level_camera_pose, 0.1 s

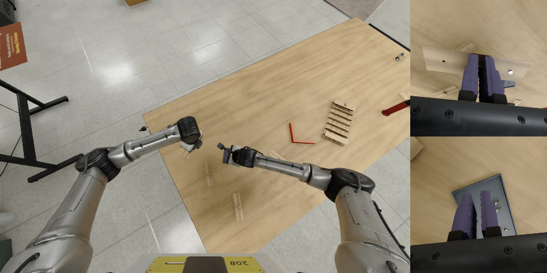R 126 769 197, -30 90 32, 31 -22 92, 10. L -58 650 213, 1 100 -1, 58 0 82, 7. Base. Head 0 69. Camera 1612, 0 93 37, 100 0 0
R532692299470590532531478592010 L486662303501600499558500582007 B500500500 E500500

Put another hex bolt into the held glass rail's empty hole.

R537699301474596509512493599010 L485662303501600499558500582000
